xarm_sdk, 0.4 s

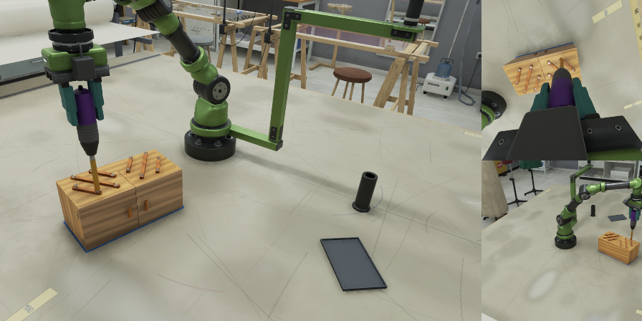R 481 47 1058, 1 2 -100, 95 -33 0, 37. Camera 879 607 1348, -75 -42 -51, -52 85 6
arm.set_servo_cartesian([480.7, 46.7, 1057.9, -180.0, -1.5, 70.9])
arm.set_gripper_position(333)

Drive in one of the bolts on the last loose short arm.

arm.set_servo_cartesian([480.9, 50.1, 1059.8, -180.1, -1.1, 64.4])
arm.set_gripper_position(243)
